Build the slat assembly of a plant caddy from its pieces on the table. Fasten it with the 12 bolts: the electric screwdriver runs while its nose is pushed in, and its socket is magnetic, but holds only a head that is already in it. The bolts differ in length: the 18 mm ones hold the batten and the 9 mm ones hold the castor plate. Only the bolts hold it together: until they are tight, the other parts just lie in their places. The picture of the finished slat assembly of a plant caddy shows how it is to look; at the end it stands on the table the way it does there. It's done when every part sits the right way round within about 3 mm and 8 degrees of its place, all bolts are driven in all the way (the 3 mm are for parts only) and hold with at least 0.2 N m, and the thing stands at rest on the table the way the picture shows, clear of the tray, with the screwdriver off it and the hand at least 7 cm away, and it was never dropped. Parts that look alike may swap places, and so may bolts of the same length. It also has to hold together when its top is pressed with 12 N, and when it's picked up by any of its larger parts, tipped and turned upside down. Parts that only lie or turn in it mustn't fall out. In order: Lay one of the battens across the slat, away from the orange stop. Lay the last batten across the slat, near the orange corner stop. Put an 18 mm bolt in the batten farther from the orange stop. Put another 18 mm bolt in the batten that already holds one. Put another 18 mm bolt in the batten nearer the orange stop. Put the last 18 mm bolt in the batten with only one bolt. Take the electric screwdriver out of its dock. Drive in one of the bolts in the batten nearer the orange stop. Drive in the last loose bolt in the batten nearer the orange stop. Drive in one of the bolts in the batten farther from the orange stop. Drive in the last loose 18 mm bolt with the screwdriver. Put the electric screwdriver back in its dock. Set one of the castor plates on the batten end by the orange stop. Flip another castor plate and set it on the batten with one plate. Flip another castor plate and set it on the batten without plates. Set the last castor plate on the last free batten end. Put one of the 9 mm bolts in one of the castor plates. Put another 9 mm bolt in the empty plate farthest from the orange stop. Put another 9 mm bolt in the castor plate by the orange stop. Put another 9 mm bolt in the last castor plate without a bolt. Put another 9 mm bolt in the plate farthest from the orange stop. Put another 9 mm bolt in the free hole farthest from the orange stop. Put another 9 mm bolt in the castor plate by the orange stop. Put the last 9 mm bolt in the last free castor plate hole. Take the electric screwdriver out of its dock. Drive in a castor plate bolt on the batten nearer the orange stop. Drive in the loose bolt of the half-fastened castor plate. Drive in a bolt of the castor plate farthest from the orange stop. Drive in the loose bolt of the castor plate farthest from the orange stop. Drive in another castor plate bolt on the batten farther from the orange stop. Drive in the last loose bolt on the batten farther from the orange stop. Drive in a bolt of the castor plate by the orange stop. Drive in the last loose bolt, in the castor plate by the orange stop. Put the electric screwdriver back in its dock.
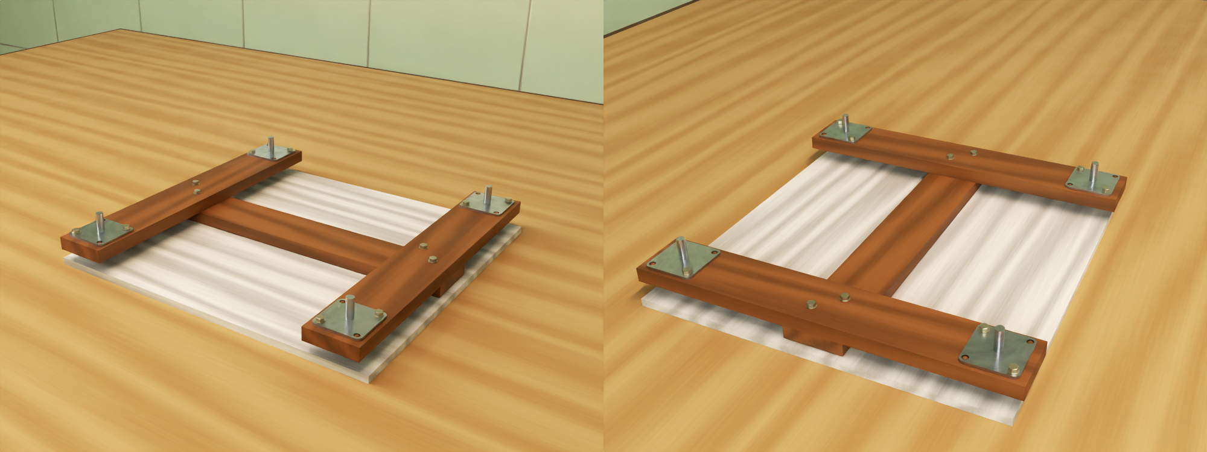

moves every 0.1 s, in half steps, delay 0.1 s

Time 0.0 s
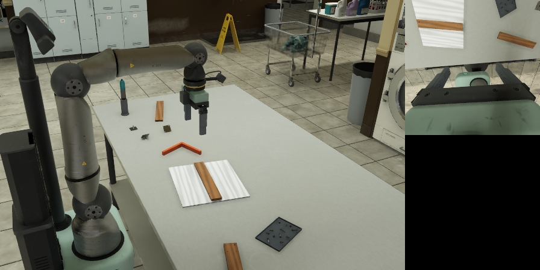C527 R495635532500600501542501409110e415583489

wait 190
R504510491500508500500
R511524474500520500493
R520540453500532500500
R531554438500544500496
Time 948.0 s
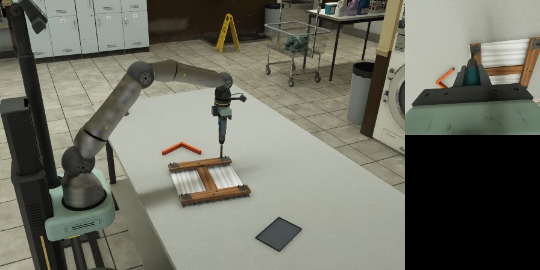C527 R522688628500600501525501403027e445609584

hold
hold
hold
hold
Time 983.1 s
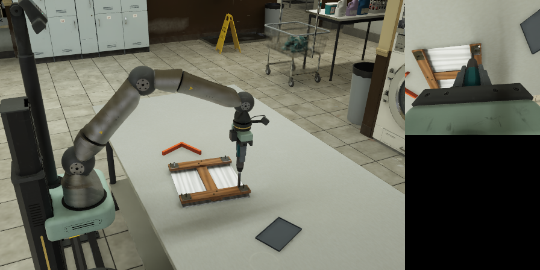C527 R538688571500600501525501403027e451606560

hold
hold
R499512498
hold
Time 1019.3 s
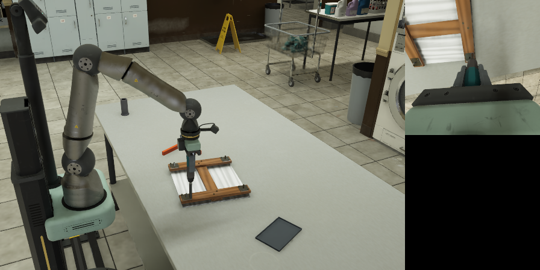C527 R491687551499600501525501403027e411586549

R500508500
hold
R500508500
hold
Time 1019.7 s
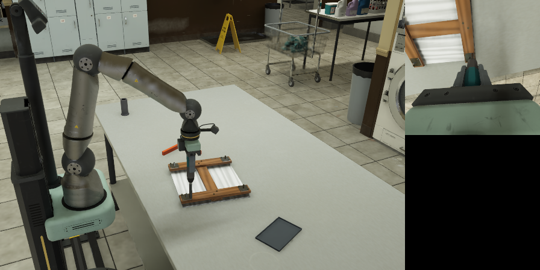C527 R491687551499600501525501403027e411586549

R500508500
hold
R500508500
hold
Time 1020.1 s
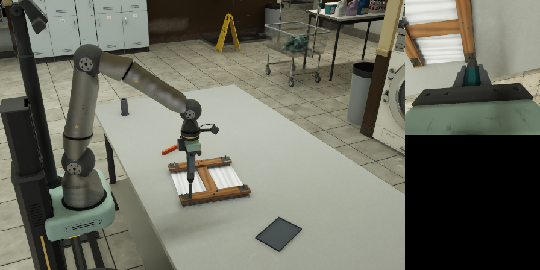C527 R491688551499600501525501403027e411586549

R500510500
hold
hold
hold
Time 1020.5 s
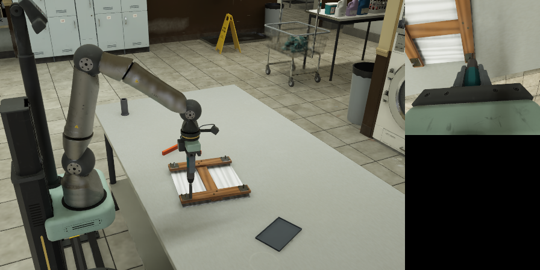C527 R491688551499600501525501403027e412586549

hold
hold
R500508500
R500510500
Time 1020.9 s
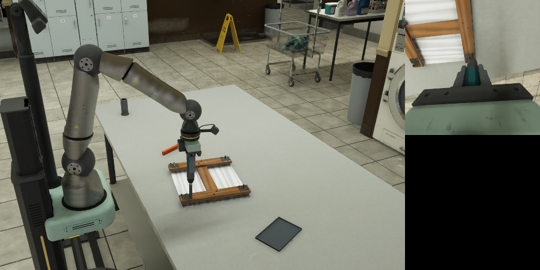C527 R491688551499600501525501403027e412586549

hold
hold
hold
hold
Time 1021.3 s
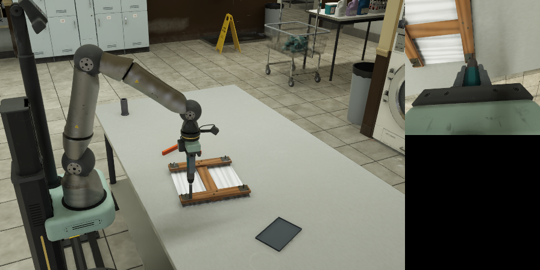C527 R491688551499600501525501403027e412586549

hold
hold
R500510500
hold
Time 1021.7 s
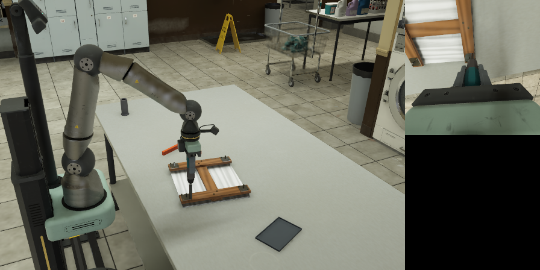C527 R491688551499600501527501404027e412586549

hold
hold
hold
R498508501
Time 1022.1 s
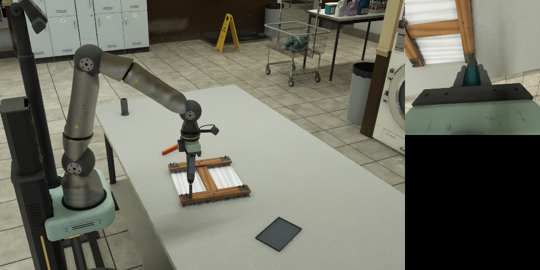C527 R491688551499600501526501403027e412586549

hold
R500510500
hold
hold
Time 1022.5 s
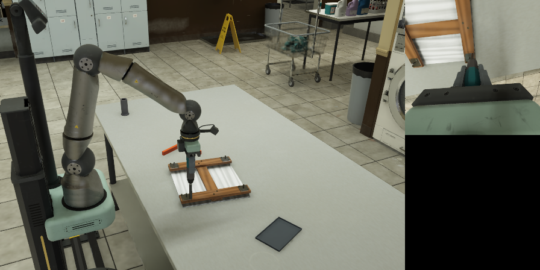C527 R491688551500600501526501403027e412586549

hold
hold
hold
hold
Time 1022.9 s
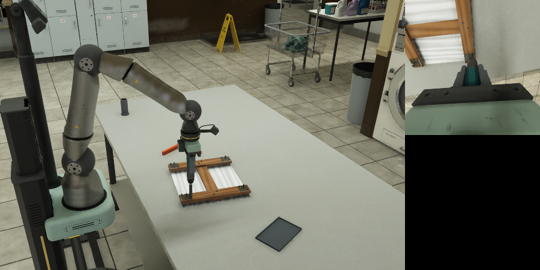C527 R491688551499600501526501403027e412586549

Re503500510
hold
hold
hold
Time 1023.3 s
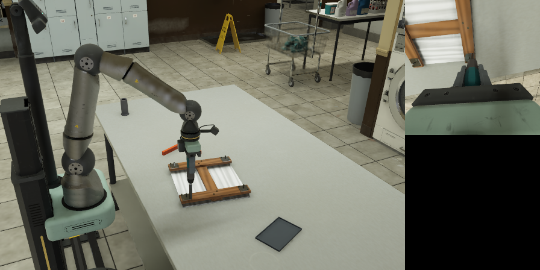C527 R491688551499600500526500403027e412586551

hold
hold
hold
hold
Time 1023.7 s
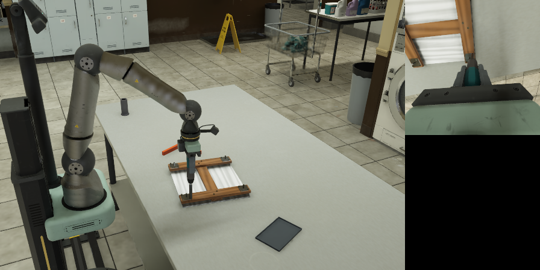C527 R491688551499600501526501403027e412586551

hold
hold
hold
hold
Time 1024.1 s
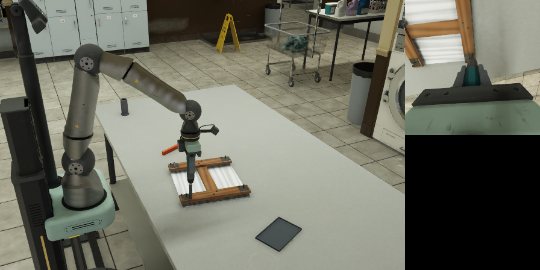C527 R491688551499600501526501403027e412586551

hold
hold
hold
hold
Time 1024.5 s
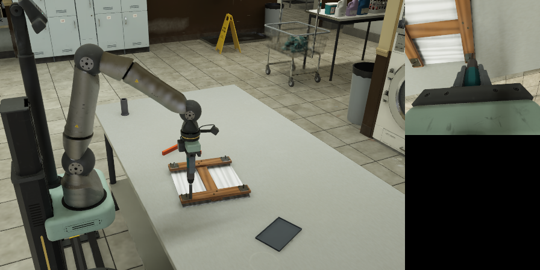C527 R491688551499600501526501403027e412586551

hold
hold
hold
hold
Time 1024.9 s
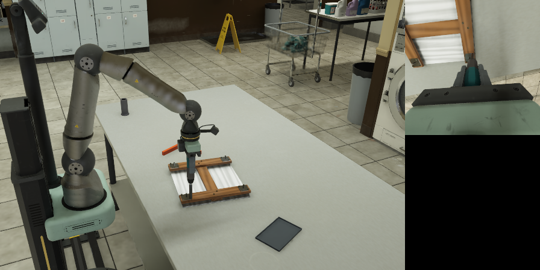C527 R491688551499600501526501403027e412586551

hold
hold
hold
hold
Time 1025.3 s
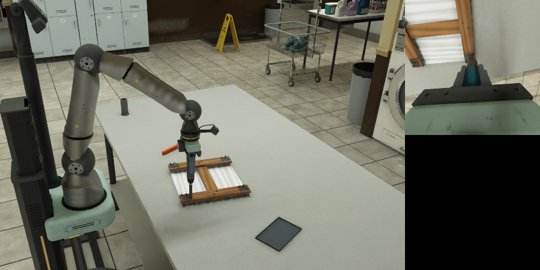C527 R491688551499600501526501403027e412586551

hold
hold
hold
hold
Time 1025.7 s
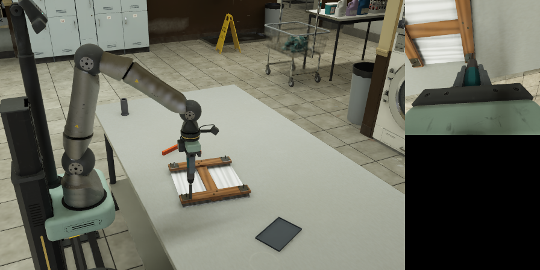C527 R491688551499600501526501403027e412586551

hold
hold
hold
hold
